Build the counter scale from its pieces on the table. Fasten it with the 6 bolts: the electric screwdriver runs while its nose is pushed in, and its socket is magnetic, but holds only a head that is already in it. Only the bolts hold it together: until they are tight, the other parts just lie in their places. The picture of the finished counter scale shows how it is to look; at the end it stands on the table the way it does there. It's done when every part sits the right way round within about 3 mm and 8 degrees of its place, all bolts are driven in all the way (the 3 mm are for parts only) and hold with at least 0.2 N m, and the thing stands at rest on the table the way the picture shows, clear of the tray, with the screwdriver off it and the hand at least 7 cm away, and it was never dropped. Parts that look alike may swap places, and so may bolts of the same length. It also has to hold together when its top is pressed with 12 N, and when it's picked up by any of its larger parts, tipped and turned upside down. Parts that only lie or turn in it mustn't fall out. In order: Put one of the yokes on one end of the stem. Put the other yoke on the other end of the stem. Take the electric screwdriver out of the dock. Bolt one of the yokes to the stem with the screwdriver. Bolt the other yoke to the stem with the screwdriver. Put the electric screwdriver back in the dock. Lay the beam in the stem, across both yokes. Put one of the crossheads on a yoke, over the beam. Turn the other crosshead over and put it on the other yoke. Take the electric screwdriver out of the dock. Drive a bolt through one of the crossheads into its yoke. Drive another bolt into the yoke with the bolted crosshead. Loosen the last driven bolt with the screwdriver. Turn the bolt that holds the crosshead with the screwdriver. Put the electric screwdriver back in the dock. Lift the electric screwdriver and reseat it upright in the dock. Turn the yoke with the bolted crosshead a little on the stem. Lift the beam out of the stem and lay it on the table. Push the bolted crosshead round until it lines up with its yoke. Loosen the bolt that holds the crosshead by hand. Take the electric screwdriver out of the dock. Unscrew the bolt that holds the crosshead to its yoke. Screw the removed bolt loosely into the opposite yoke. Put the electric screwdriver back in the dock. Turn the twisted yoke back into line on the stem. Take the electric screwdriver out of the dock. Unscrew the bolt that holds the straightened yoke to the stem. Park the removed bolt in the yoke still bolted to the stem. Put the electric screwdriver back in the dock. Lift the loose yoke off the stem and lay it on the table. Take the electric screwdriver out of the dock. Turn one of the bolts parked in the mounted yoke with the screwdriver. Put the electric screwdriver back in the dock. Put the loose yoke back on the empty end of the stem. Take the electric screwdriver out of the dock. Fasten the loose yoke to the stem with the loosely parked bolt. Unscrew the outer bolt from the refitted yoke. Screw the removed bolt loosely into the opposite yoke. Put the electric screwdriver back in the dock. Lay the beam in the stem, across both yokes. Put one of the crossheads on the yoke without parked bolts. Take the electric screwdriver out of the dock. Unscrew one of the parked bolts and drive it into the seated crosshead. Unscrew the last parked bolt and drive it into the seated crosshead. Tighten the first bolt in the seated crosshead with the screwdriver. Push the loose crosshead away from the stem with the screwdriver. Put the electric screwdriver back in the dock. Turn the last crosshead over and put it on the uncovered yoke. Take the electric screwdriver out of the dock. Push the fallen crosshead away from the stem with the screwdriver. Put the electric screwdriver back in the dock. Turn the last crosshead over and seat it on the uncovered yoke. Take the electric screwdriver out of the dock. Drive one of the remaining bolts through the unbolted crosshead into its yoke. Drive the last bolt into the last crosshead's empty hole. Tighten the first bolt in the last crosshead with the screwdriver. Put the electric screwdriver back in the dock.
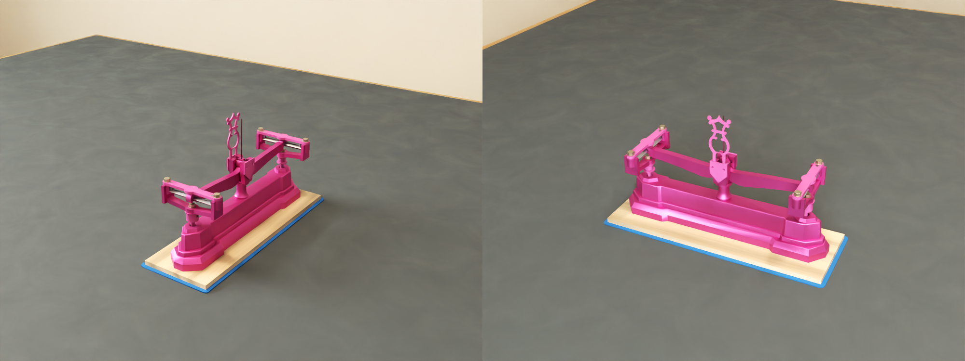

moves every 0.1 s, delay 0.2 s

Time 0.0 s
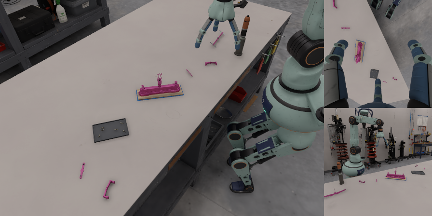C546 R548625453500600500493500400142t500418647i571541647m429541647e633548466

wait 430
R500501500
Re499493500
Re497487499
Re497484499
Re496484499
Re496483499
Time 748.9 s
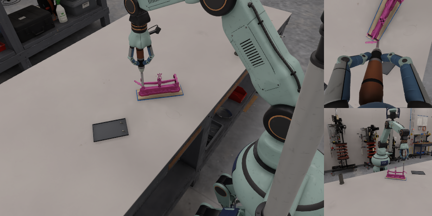C546 R475658462497600503518504402022t500475645i514507643m485507644e537564406

R500499500
hold
hold
hold
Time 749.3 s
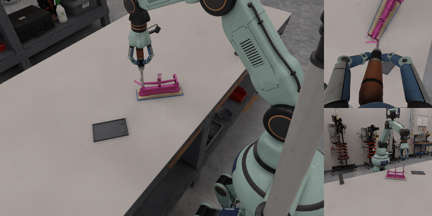C546 R475657463497600503518503402022t500475645i514507644m485507644e538564406

hold
hold
hold
hold
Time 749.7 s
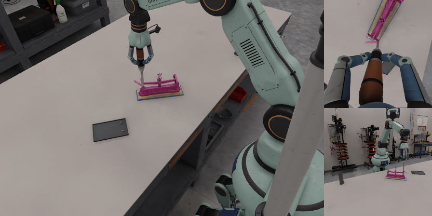C546 R475657463497600503518503402022t500475645i514507644m485507644e538564406

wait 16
R500502500
R500503500
R500506500
R500509500
Rm523482482
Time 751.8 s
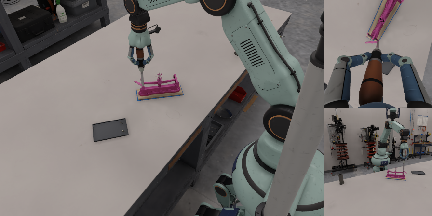C546 R475657463497600503518503402022t500475645i514507643m485507644e537564406

R500506500
hold
hold
R500506500
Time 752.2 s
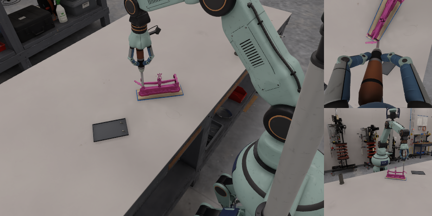C546 R475658463497600503518504402022t500475645i514507643m485507644e537564406

hold
R500506500
hold
hold
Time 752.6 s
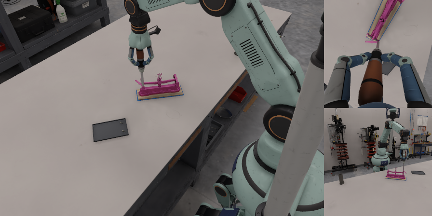C546 R475658463497600503518504402022t500475645i514507643m485507644e537564406

R500504500
R500500500
R500497500
R499498500
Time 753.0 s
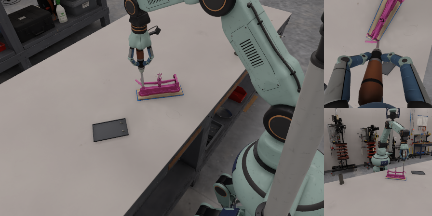C546 R475658463497600503518504402022t500475645i514507643m485507644e537564406

hold
R500500500
hold
hold
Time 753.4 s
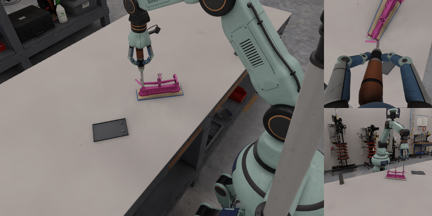C546 R475657463497600503518503402022t500475645i514507643m486507644e537564406

hold
hold
hold
hold
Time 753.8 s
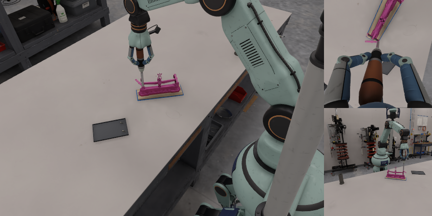C546 R475657463497600503518503402022t500475645i514507643m485507644e537564406

R500501500
R500505500
R500508500
R500503500
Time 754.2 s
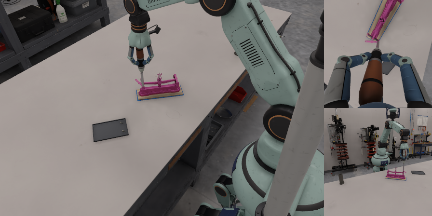C546 R475657463497600503518503402022t500475645i514507643m485507644e537564406

R500497500m522481482
R501502500i469484478m515478485
R500508500i467485477m513477485
R500503500m515477484
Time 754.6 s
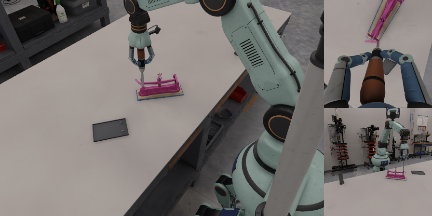C546 R475657463497600503518504402023t500475645i521503644m491509643e537564406

R501497500i468485477
R501496500i464490477m510473485
Ri467487477m514474483
Ri469486478m518475482
